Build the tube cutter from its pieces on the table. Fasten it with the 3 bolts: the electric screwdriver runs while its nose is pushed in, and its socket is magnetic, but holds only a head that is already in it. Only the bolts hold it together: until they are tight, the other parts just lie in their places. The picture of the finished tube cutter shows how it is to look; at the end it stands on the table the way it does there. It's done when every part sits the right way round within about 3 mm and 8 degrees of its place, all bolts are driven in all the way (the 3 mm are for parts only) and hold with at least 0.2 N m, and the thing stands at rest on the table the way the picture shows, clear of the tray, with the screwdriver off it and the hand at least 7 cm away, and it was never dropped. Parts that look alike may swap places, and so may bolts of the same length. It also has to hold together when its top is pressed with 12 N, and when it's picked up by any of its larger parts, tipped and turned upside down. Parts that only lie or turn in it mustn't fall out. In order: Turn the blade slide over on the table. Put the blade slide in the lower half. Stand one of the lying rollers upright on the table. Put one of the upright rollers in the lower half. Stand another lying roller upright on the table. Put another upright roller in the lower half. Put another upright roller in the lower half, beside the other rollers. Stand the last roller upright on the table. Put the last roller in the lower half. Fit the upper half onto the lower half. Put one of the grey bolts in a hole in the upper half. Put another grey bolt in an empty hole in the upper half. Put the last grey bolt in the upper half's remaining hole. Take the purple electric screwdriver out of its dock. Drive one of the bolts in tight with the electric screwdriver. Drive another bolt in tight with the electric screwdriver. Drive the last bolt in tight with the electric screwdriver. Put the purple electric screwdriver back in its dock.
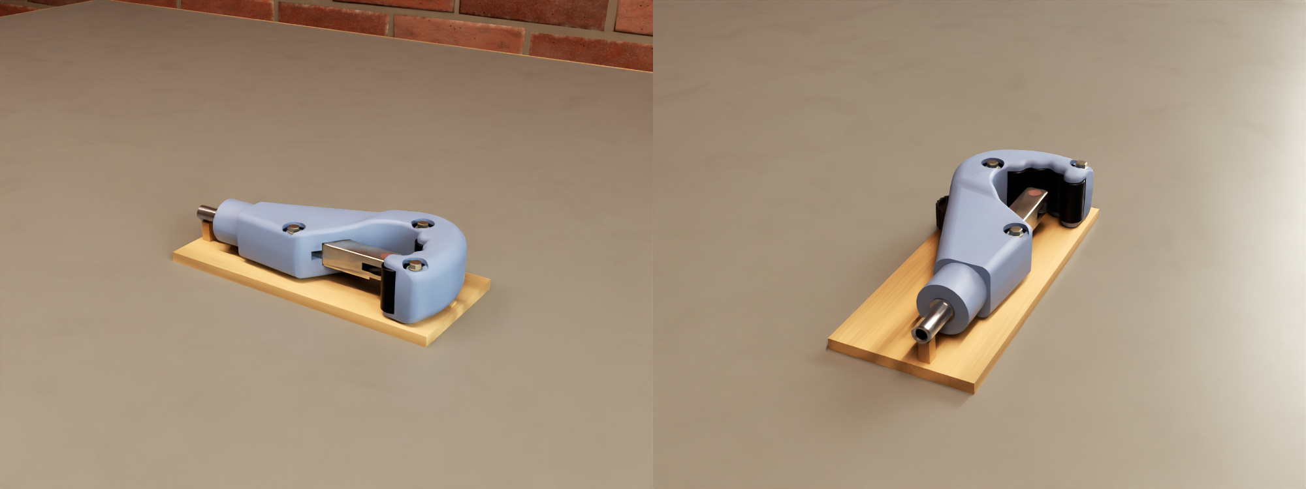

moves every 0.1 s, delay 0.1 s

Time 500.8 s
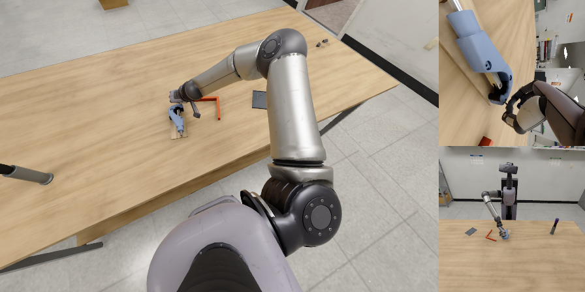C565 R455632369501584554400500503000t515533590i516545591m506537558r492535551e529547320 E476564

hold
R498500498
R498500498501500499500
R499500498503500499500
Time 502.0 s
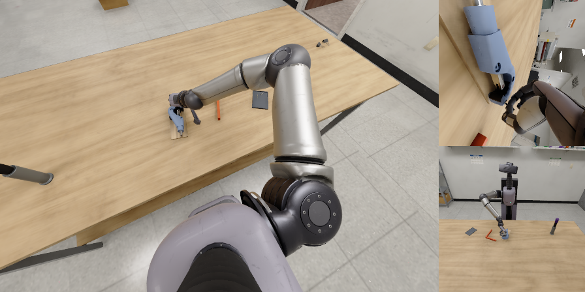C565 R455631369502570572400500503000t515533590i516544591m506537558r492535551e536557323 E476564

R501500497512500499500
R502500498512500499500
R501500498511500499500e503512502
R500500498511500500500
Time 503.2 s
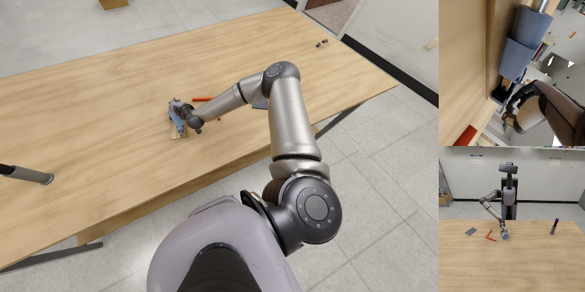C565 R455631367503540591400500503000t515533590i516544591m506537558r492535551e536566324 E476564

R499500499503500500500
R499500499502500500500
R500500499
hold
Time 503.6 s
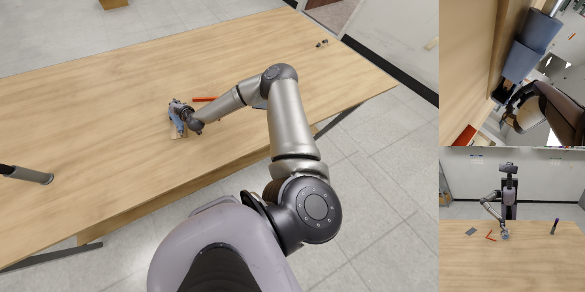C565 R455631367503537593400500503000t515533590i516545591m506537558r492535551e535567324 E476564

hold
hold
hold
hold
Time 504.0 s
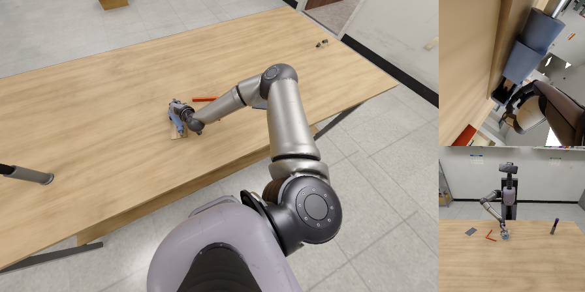C565 R455631367503537593400500503000t515533590i516544591m506537558r492535551e535567324 E476564

Rt499501500
Rt500501500i500499500
Rt501500500i500499500
Rt501498500i500502500
Rt500498500
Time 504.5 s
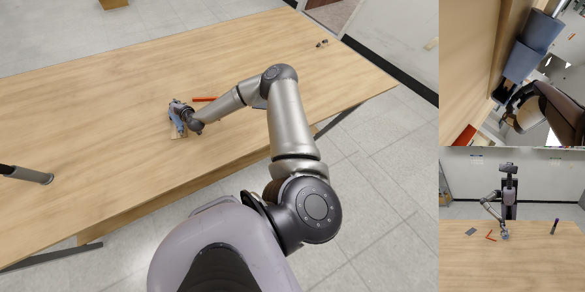C565 R455631367503537593400500503000t515533590i516545591m506537558r492535551e535567324 E476564

Ri500503500r500500501
Rm500500502r500499502
Rr500499503
Ri499501500m500500503r500499503
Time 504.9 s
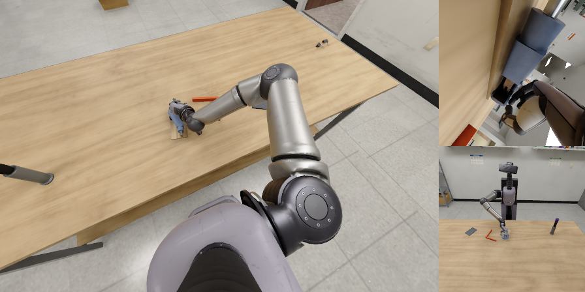C565 R455631367503537593400500503000t515531590i516547591m506536560r492534553e535567324 E476564

Rt499496500i499504500
hold
Rt500496500
hold
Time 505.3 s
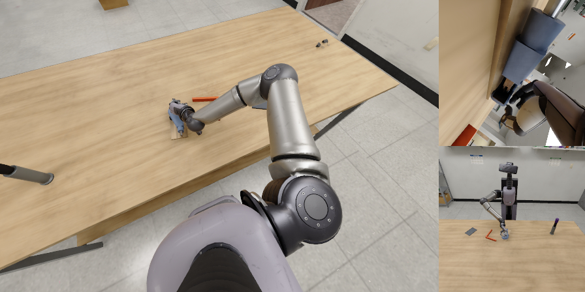C565 R455631367503537593400500503003t514528590i515551591m506537562r492534555e535567324 E476564

hold
hold
hold
hold
Rm500500501
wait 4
R500497499t500499500i500501500
R500495499499500500500
R499492499497500500500i500501500
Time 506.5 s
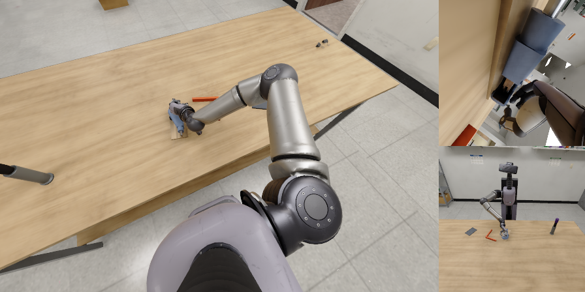C565 R455630367503537593400500503005t515526590i515552591m506537563r492534555e536566324 E476564

R499490499493500500500
R499489500489500500500
R500487500485500500500
R500487500482500500500
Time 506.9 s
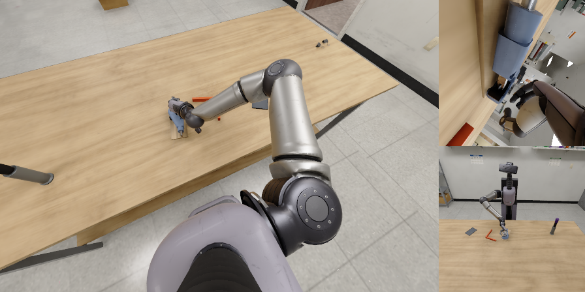C565 R455628367503545589400500503006t515526590i515553592m506537563r492534555e537561324 E476564

R500487501480500501500e506478495
R500488502479500501500
R500489501481500501500
R499490500483500501500
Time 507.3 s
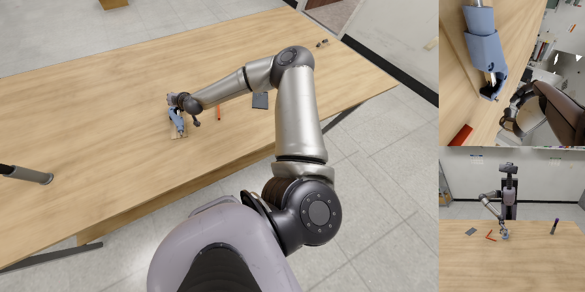C565 R455624368502565576400500503006t515526590i515553592m506537563r492534555e538552322 E476564

R499492500488500501500
R499494500492500500500
R499497500496500500500
hold
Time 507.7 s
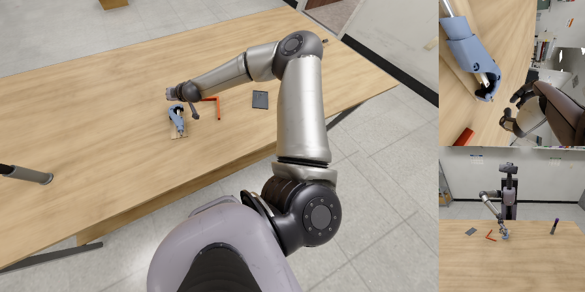C565 R455622368502575566400500503006t515526590i515553592m506537563r492534555e536547320 E476564

hold
hold
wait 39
R500498499
R500497499
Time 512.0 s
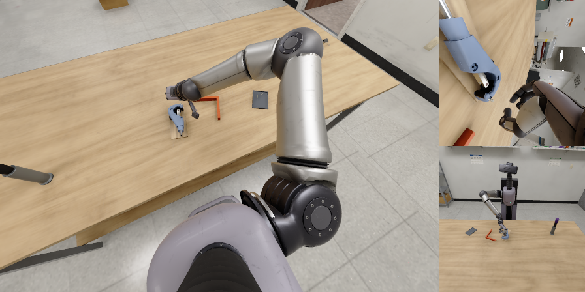C565 R455622368502576565400500503006t515526590i515553592m506537563r492534555e536547320 E476564

R499495499
R499492499
R499490499e501494497
R500490499
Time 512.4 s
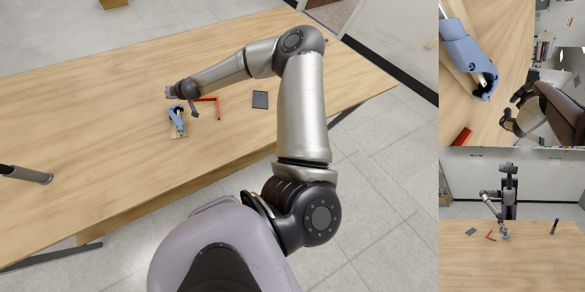C565 R455619368502576565400500503006t515526590i515553592m506537563r492534555e536545319 E476564

R500493499
R500495499
hold
hold
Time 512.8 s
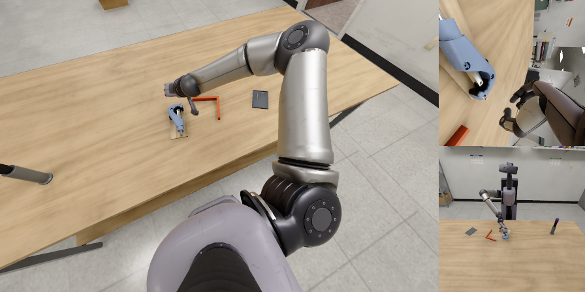C565 R455618368502576565400500503006t515526590i515553592m506537563r492534555e536543319 E476564

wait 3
B499498504
B497493516
B494486532
B491478548
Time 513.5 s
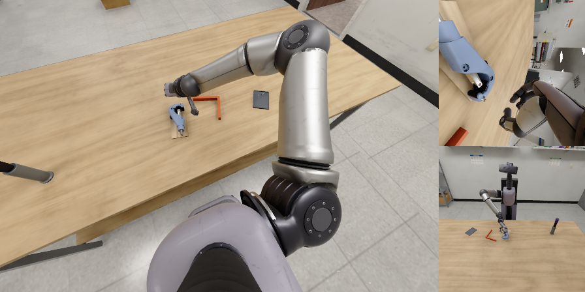C565 R455618368502576565400500503006t515526590i515553592m506537563r492534555e536543319 E476564

B489472560
B489469568
B488468570
B489469568
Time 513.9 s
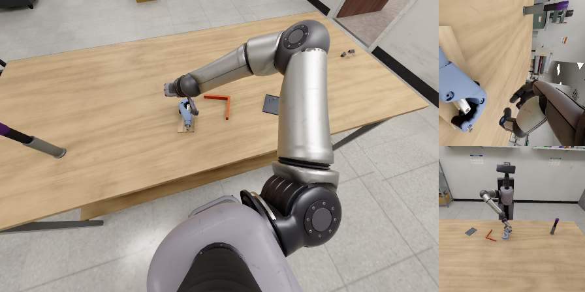C565 R455618368502576565400500503006t515526590i515553592m506537563r492534555e536543319 E476564

B490473560
B492479549
B494485534
B497493517
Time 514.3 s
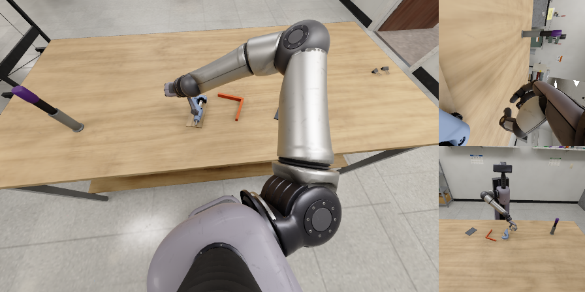C565 R454618368502576565400500503006t515526590i515553592m506537563r492534555e535543319 E476564

hold
hold
hold
hold
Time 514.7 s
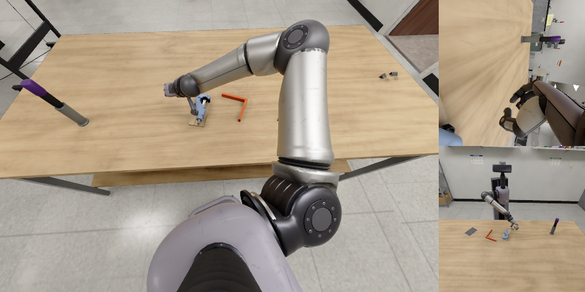C565 R455618368502576565400500503006t515526590i515553592m506537563r492534555e537543319 E476564

hold
hold
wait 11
R501499499500502500500
R504500499499504500500
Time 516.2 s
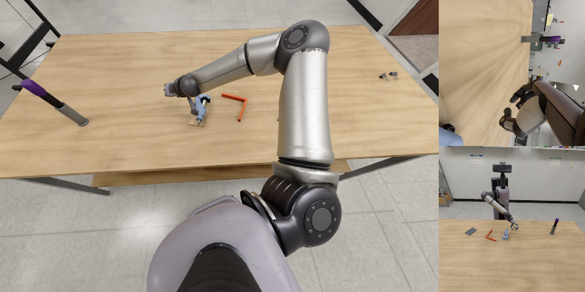C565 R455618368502576565400500503006t515526590i515553592m506537563r492534555e536543319 E476564

R510500499498510500500
R516501498497515500500
R524501498496522500500
R530502497495528501500e509499499
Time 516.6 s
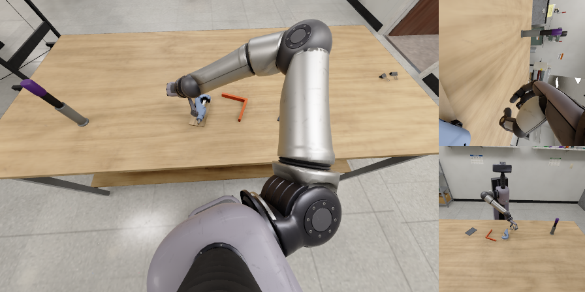C565 R460618367512578561402500519006t515526590i515553592m506537563r492534555e538543318 E476564

R533501498495531501500
R534501498495531502500
R535501499495531502500
R537503499495532502500e508501499
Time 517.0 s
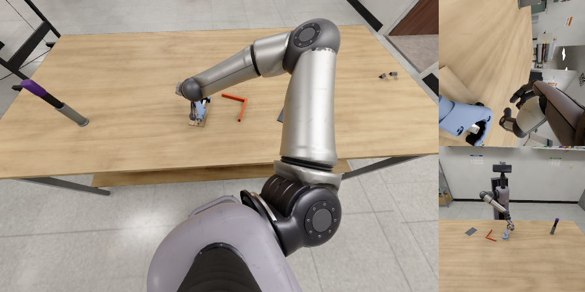C565 R473619366531582548416500554006t515526590i515553592m506537563r492534555e541542318 E476564

R538503500495533503500
R537503500496534503500
R536502500496533504500
R535502499497532504500
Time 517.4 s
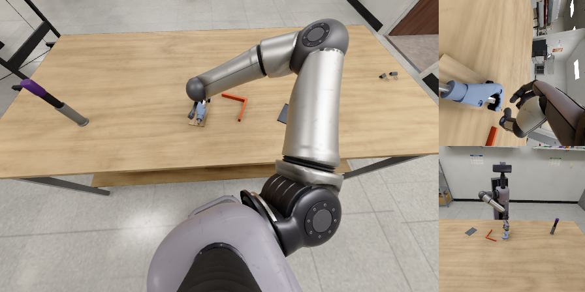C565 R485620366542586531440501580006t515526590i515553592m506537563r492534555e544543317 E476564

R536502499497532504500e511504500
R538501500498532504500
R538501500498532505500
R537502499499531505500
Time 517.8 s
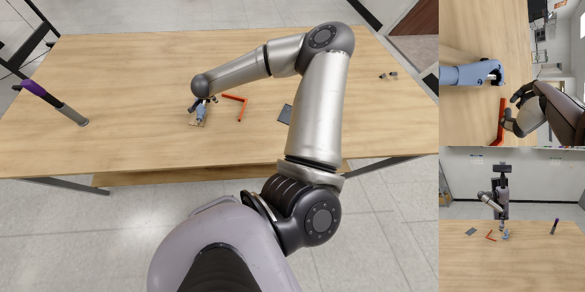C565 R500622365544589508479501598006t515526590i515553592m506537563r492534555e548544317 E476564

R537502498499532505500
R538502497500532505500
R539502498500533506500
R540502498501533506500
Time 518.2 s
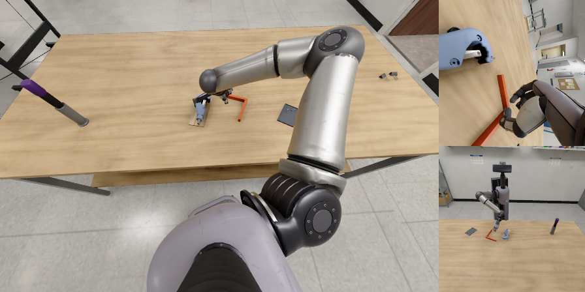C565 R512623364539592493513502599006t515526590i515553592m506537563r492534555e554545316 E476564

R539503499501533505500
R538503499502532505500
R537503499502531505500e518510496
R538502498503532505500
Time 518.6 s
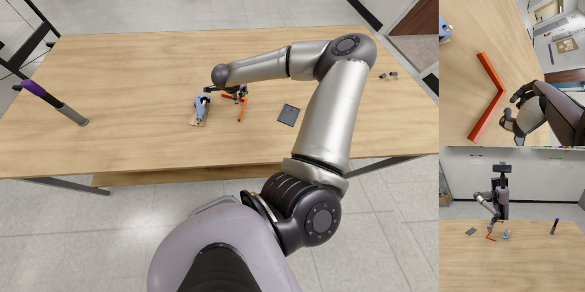C565 R525624363527595481551503586006t515526590i515553592m506537563r492534555e560548315 E476564

R539502497504533504500
R540501496504534503500
R539502496504533503500
R537502496504531503500
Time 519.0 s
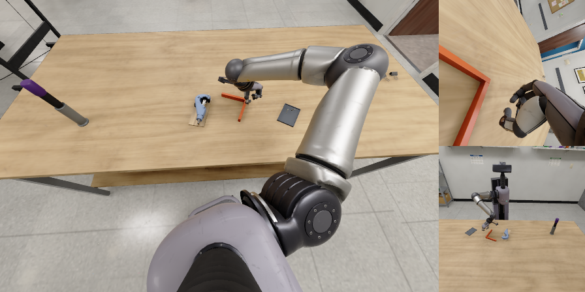C565 R540625362511597477583503555006t515526590i515553592m506537563r492534555e567551312 E476564

R537502497505531503500
R539503498506532502500
R539503498506532501500
R538503498505531501500
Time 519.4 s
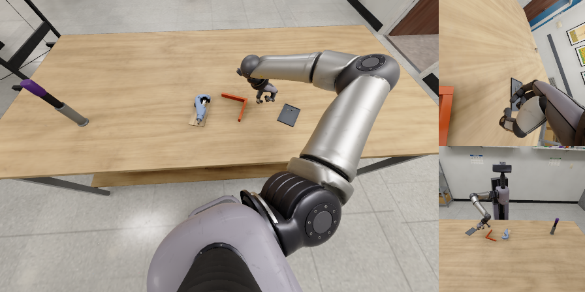C565 R553627362500598482598504520006t515526590i515553592m506537563r492534555e573554309 E476564

R537503497505531500500
R538503497506532500500
R539503496506533499500
R539502495506534499500
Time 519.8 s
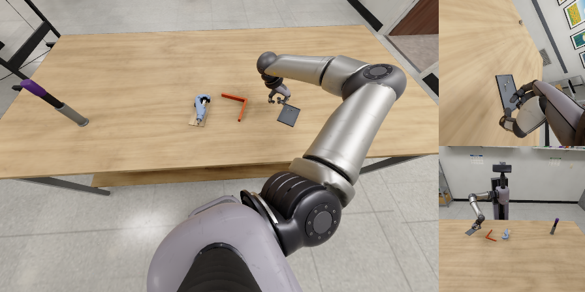C565 R566628361494599490598505481006t515526590i515553592m506537563r492534555e577557307 E476564

R537503495506533498500
R536504496505531498500
R533505496505528497500
R529507496504526497500
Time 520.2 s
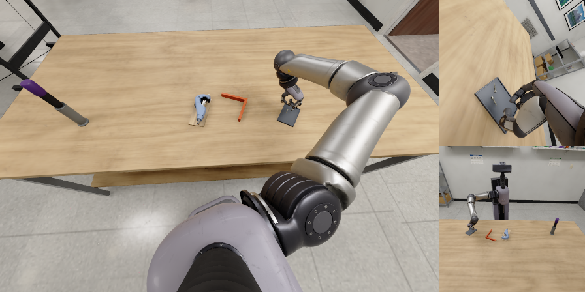C565 R577629361493600498586505450006t515526590i515553592m506537563r492534555e580559305 E476564

R522509497503520497500
R514511498502513498500
R507510499501507499500
R503508499
